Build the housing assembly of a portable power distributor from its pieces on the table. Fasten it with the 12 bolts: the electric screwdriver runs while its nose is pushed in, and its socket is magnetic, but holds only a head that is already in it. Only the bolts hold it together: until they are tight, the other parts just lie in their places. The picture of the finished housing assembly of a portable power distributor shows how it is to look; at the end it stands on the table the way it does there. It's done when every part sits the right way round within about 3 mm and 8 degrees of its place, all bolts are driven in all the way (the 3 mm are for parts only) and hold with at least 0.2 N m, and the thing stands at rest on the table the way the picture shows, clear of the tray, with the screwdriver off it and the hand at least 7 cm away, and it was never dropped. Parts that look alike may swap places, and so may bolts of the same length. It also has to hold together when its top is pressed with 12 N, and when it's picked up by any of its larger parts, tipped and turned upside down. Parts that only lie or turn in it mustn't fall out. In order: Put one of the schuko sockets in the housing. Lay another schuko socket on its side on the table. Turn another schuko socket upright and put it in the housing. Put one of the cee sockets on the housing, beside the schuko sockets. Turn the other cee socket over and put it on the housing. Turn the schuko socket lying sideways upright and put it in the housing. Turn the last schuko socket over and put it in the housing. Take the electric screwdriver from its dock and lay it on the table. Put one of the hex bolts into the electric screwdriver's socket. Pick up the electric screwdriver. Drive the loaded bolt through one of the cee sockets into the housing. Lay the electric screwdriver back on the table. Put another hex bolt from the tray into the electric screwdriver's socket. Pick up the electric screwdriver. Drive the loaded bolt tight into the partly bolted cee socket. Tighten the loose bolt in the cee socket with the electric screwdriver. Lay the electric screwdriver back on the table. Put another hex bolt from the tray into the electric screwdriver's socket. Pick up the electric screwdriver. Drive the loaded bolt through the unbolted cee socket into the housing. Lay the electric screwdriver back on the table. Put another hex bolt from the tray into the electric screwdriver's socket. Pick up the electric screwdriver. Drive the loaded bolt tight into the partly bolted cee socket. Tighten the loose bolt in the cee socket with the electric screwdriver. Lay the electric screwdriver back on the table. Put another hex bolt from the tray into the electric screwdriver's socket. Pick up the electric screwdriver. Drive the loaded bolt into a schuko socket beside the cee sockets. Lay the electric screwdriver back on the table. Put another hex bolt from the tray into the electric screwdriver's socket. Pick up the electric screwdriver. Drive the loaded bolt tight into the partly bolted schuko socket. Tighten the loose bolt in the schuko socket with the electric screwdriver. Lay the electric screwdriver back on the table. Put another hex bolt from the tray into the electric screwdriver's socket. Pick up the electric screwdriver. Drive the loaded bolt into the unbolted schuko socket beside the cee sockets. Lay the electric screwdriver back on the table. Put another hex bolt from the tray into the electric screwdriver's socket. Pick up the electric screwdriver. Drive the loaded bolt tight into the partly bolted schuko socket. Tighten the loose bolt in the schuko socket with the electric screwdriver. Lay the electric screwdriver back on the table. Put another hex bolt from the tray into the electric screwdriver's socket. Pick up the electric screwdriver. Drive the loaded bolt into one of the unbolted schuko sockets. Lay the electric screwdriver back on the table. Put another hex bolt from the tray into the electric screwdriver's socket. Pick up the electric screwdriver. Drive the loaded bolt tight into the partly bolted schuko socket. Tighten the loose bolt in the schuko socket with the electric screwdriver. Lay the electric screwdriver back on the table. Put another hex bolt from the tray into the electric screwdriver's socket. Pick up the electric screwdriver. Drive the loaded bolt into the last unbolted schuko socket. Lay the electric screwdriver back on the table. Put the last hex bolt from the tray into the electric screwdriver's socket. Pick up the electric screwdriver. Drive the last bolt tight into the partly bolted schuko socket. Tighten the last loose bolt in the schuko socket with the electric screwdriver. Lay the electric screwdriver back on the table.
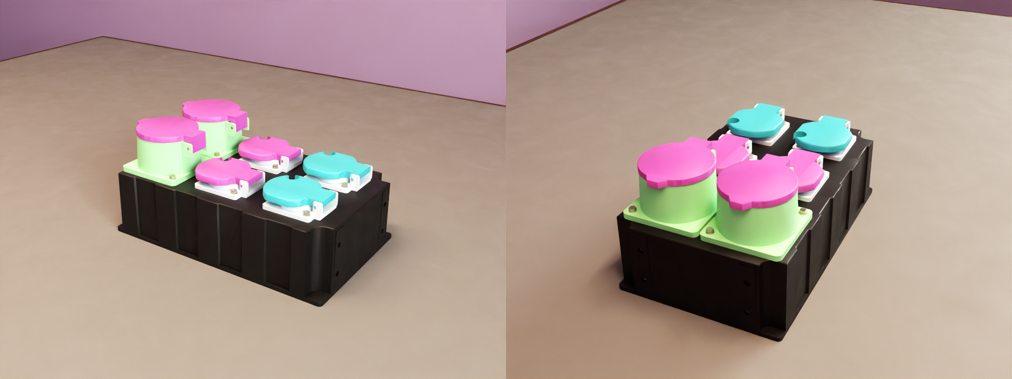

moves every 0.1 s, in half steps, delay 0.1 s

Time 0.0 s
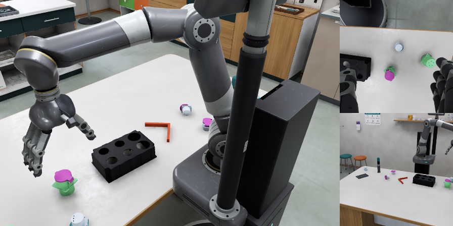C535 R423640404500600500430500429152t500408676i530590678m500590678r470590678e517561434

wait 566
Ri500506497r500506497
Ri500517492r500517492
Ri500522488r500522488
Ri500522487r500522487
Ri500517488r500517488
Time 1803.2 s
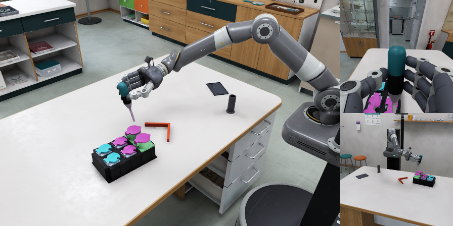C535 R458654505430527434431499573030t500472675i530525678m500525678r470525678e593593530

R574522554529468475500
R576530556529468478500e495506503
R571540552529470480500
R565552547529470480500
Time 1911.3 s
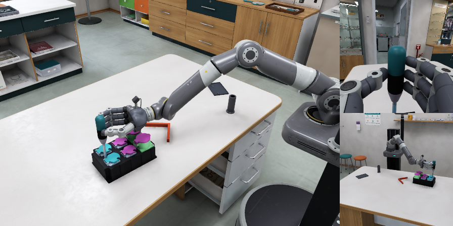C535 R437671468414500450450500586030t500472676i530525678m500525678r470525677e576614518

R497500495
R504500495
R507500501
R505500507
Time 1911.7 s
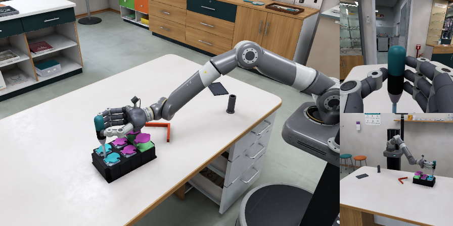C535 R437671467414500450450500586030t500472676i530525678m500525678r470525677e576614517

R496500507
R496500502
R500500497
hold
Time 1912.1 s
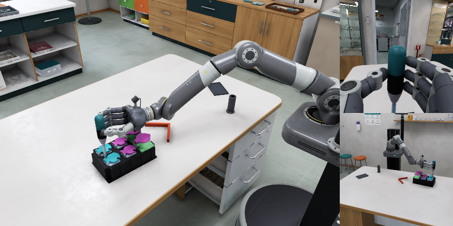C535 R436671468414499450450500586030t500472676i530525678m500525678r470525677e576615518

hold
hold
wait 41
R502504501
R503510500
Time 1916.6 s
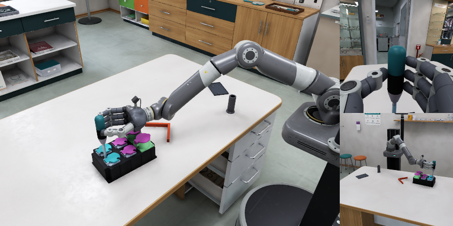C535 R437671468414499450450500586030t500472676i530525678m500525678r470525677e576615517

R502516501
R500520500
R500520500
hold
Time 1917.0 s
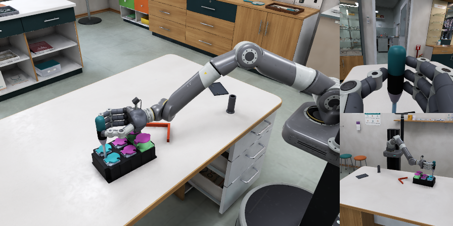C535 R437672468414499450450500586030t500472676i530525678m500525678r470525677e576616518

R500520500
hold
R502520501
Rr500489497
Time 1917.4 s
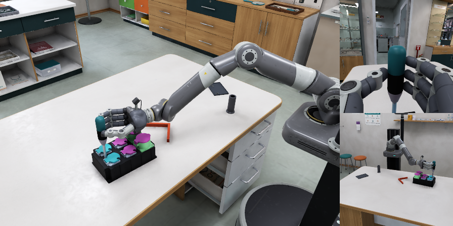C535 R437672468414498450450500586030t500472676i530525678m500525678r470525677e576616518

R500520500
hold
R500520500
hold
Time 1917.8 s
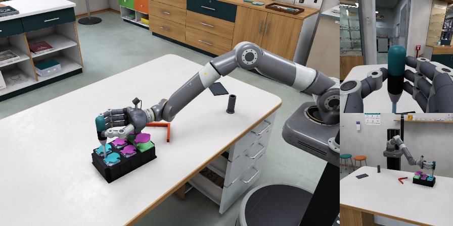C535 R437672468414498450450500586030t500472676i530525678m500525678r470525677e576616518

hold
hold
hold
hold
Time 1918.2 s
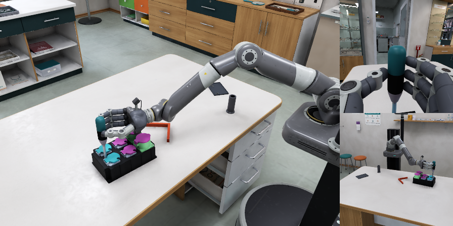C535 R437672468414498450450500586030t500472676i530525678m500525678r470525677e576616518

hold
hold
hold
hold
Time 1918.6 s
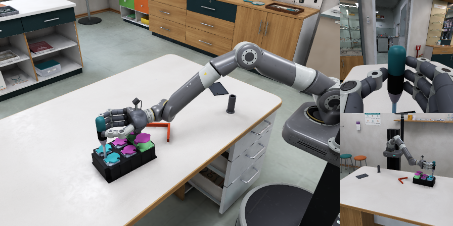C535 R437673468414498450450500586030t500472676i530525678m500525678r470525677e576616518

hold
R500512500
R500506500
R500504500
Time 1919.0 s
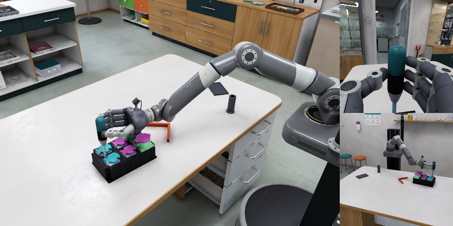C535 R437673468414499450450500586030t500472676i530525678m500525678r470525677e576616518

R500498500
R501466498
R503432500
R502432501
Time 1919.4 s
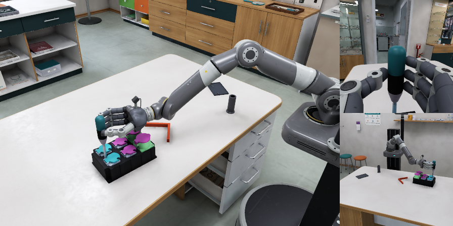C535 R437669467414500450450500586030t500472676i530525678m500525678r470526678e577614517

R503474500
R498502499
hold
hold
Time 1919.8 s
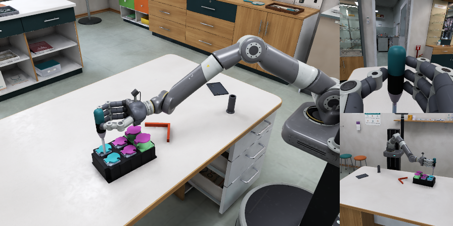C535 R437663467414500450450500586030t500472676i530525678m500525678r470526678e579609517

hold
hold
hold
hold
hold
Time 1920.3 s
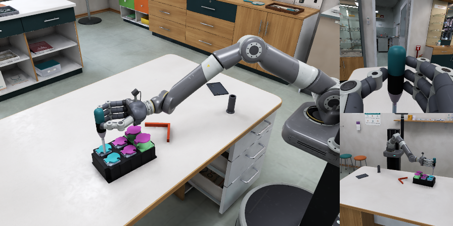C535 R437663467414500450450500586030t500472676i530525678m500525678r470526678e579609517

Rt500524490r500488496
hold
hold
hold
Rt500524491
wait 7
R502496501
R500488500
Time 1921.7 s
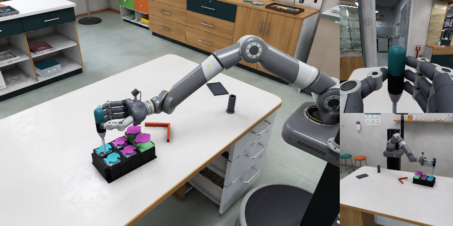C535 R437663467414500450450500586030t500473675i530525678m500525678r470526678e579609517

R500480503
R508470509503496497500
R517464520505494494500
R531464534507488488500
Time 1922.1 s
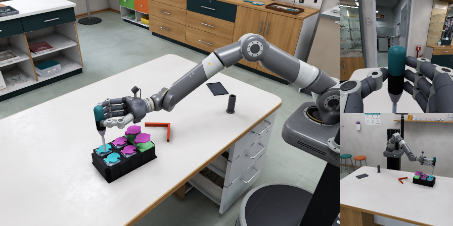C535 R437659468414501449449500586030t500473675i530525678m500525678r470526678e580607518

R542470546511482483500e536448520
R552480556517478480500e536450510
R559492560518476479500
R564504564521474475500
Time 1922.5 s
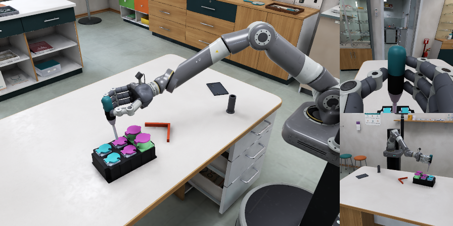C535 R446653477421515440439499579030t500473675i530525678m500525678r470526678e588596521

R567510569523472475500
R570512572525470477500
R570512569525470477500
R570518566526472478500
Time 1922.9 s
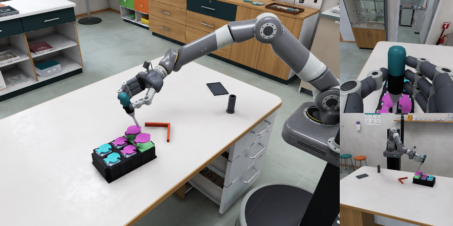C535 R461656491439538431425499566030t500473675i530525678m500525678r470526678e593590525

R571522565527472481500
R568530565527472483500
R562538563526474485500e491510505
R556546557526474485500
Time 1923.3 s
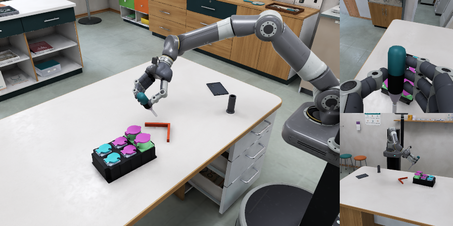C535 R477661505460559430413499549030t500473675i530525678m500525678r470526678e595589527

R555552549526474488500
R556554552525476489500
R556554552525478489500
R555556549526476491500
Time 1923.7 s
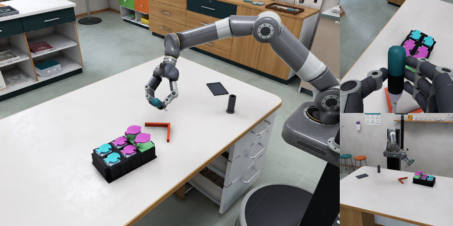C535 R491674519479576439405499531030t500473675i530525678m500525678r470526678e594591529

R558558546528476492500
R558556546526478493500
R557554548527478496500
R557556550527476496500
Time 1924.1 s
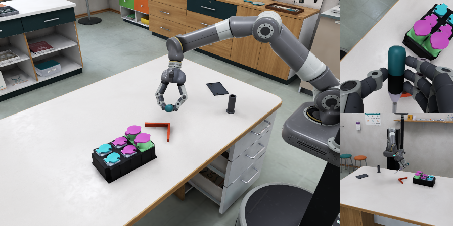C535 R502685528491586451401499517030t500473675i530525678m500525678r470526678e594590528

R556554552527476496500
R554552553528478498500
R556548552528478500500
R558548549528478500500
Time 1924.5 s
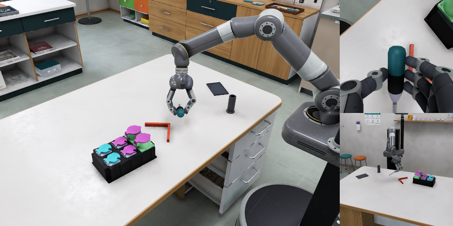C535 R514698540499595468400499500030t500473675i530525678m500525678r470526678e596588527

R555550549528478500500
R551552548526478503500r500487496e505488481
R548552545523480504500
R542548537522484502500
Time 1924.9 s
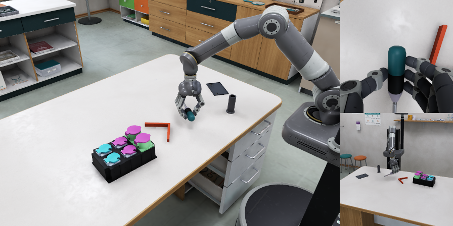C535 R528712553501599489402499481030t500473675i530525678m500525678r470526678e598585524

R535540527516488503500
R523532514509492502500
R509522505
R502514501503500500500
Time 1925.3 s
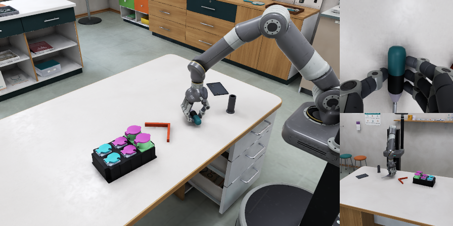C535 R534720558500600499404500473030t500473675i530525678m500525678r470526678e598585524

R500506500
hold
R502498501
hold
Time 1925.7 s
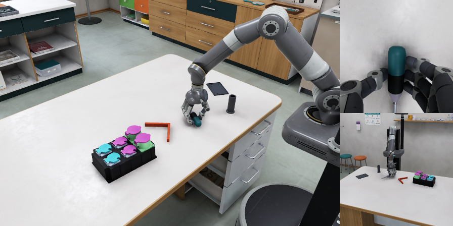C535 R534722558500600499404500474030t500473675i530525678m500525678r470526678e597586523

hold
R501498498
hold
hold
hold
R500498500
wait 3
Rt500522492r500488496
R500500500t500511496i500494498m500494498r500494498
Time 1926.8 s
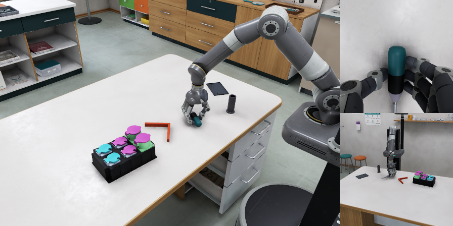C535 R534722558500600499404500474030t500472675i530525678m500525678r470526678e597586523

Rt500499500i500501500m500501500r500501500
Rt500499500i500502500m500502500r500502500
Rt500498500i500503500m500503500r500503500
Rt500497500i500504500m500504500r500504500
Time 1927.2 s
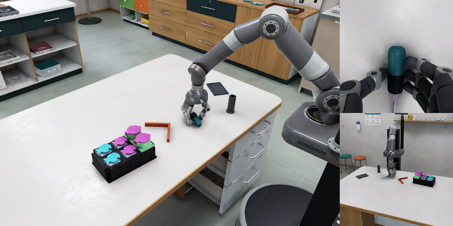C535 R534722558500600500404500474035t500470676i530527678m500528678r470528678e597586523

Rt500491500i500509500m500509500r500508500
Rt500489500i500509500m500509500r500508500
Rt500492500
Rt500497500r500503500
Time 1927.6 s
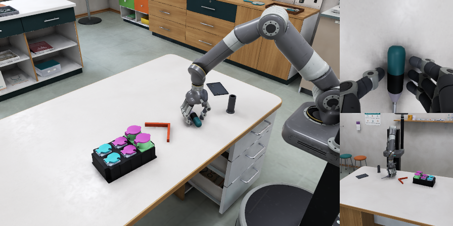C535 R534722558500600500404500474051t500462676i530535678m500536678r470535678e597586523

hold
R502484501
R504458501
R504442501
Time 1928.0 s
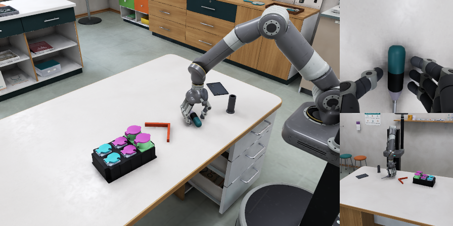C535 R534718558500600500404500474054t500460676i530537678m500537678r470537678e599583523

R500438500
R497456500
R500480500
hold
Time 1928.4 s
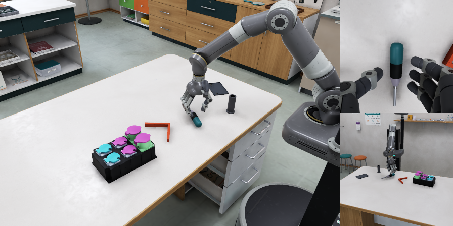C535 R535709558500600500404500474054t500460676i530537678m500538678r470537678e603579521

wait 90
Ri500501500r500501500
Rt500494503i500511502m500506502r500511502
Rt500477505i500534503m500523504r500534503
Rt500461504i500557496m500540503r500560495
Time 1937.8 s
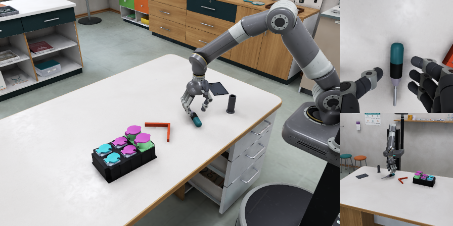C535 R535709558500600500404500474057t500459676i530540678m500539679r470540678e603579521

Rt500458499i500568482m500542498r500570480
Rt500467495i500545483m500531495r500547482
Ri500523487m500516496r500528483
Rt500490496i500514489r500512490
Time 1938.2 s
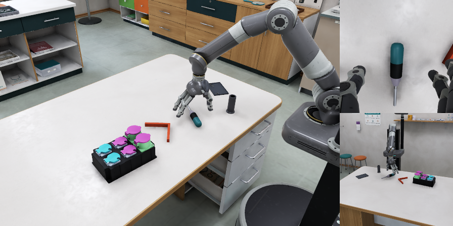C535 R535709558500600500404500474144t500417679i530610668m500584680r470613666e603579521

Rt500495498
Rr500504496
hold
Rr500505496
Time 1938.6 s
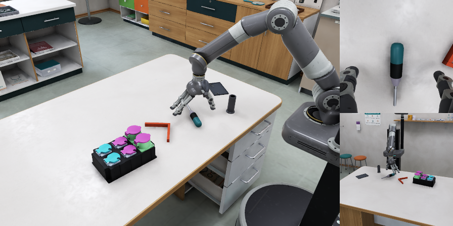C535 R535709558500600500404500474152t500408676i530623658m500591678r470620661e603579521

Rt500501500m500499500
R502500507500502500500t500510500m500490500
R506502515500508500500t500513500m500488500
R511502530500516500500t500511500m500489500
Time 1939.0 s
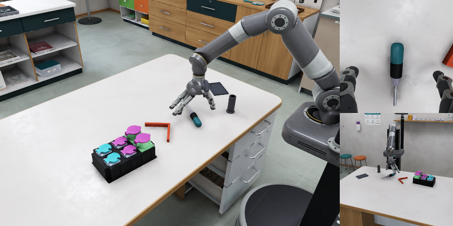C535 R535709559500600500403500475148t500413676i530624657m500584679r470625657e603580522

R517504548499526502500t500509500m500489500
R523504566499536502500t500508500m500489500
R529506584499542502500t500507500m500489500
R532506589500546503500t500506500m500489500
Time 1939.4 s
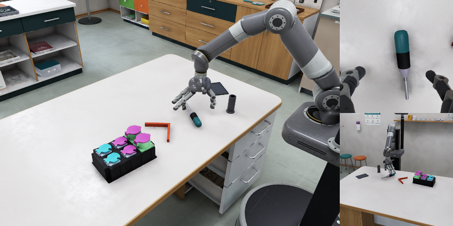C535 R539710571499600499400499497122t500425676i530624657m500570678r470625657e603581527

R534504591500548503500t500506500m500489500
R534504591500548503500t500507500m500489500
R535506589499548504500t500508499m500489499e496518530
R535510586500546503500t500509500m500489500
